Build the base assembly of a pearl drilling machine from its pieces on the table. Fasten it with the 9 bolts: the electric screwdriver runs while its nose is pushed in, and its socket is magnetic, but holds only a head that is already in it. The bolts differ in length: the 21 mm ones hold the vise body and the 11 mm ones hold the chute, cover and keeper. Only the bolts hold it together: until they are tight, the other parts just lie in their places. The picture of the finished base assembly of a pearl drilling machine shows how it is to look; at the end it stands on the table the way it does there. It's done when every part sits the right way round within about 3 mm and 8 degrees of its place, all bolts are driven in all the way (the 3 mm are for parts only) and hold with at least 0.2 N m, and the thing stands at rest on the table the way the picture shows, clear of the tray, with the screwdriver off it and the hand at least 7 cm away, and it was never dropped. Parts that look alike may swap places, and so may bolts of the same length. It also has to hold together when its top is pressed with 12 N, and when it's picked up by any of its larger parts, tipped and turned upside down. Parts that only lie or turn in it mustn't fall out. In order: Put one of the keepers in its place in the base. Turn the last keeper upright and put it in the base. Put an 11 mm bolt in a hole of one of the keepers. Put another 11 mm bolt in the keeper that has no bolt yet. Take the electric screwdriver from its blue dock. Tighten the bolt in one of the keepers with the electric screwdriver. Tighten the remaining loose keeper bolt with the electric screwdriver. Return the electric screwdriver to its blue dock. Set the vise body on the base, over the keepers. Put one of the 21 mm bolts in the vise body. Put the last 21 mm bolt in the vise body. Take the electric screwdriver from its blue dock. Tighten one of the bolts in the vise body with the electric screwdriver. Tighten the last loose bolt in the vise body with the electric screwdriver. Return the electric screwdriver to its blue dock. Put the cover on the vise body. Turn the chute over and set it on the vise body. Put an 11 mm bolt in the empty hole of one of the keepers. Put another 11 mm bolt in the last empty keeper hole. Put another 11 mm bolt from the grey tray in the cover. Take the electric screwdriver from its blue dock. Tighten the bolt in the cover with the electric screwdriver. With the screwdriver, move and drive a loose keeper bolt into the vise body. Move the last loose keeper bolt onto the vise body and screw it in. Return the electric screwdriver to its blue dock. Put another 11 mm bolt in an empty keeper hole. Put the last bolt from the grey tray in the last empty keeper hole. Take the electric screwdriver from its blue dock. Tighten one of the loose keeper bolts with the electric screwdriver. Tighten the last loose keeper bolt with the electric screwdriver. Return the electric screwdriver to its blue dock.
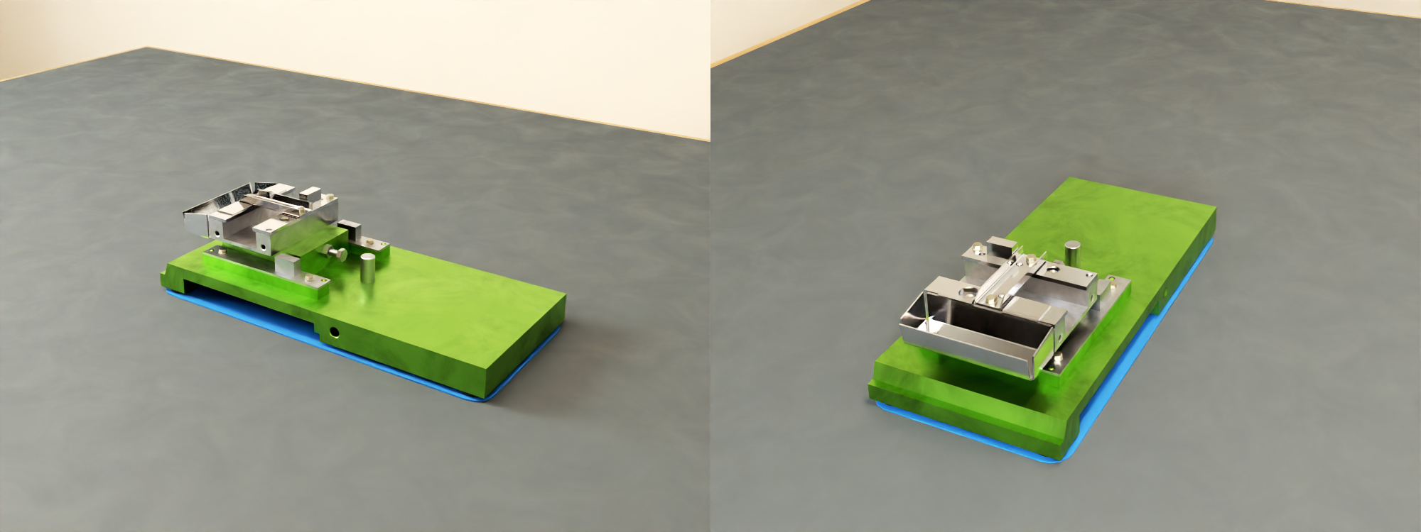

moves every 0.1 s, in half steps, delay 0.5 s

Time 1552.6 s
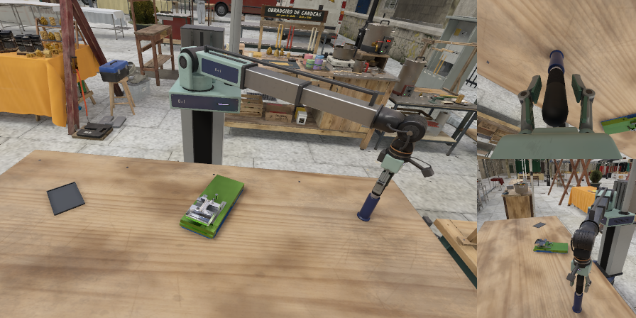C535 R637629410502600500427501432056e617573425

R500420502
R500404502
R502400502
R502408500
R502422500
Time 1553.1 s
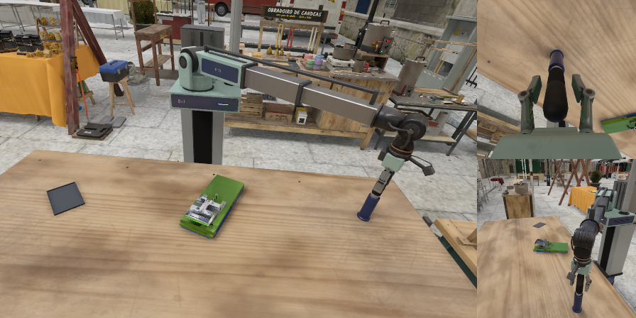C535 R637626410502600500427501432056e617569426

R500444500
R500462500
R500480500
hold
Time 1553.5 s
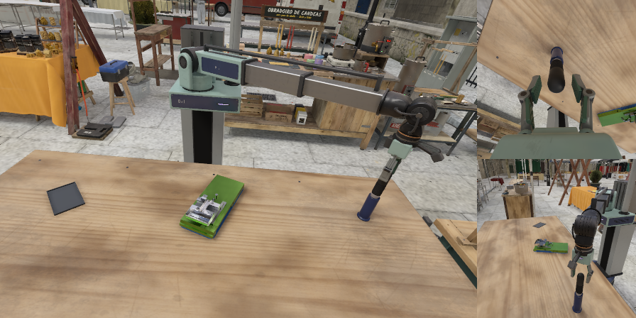C535 R637614410502600500427501432056e617559426

hold
hold
hold
hold
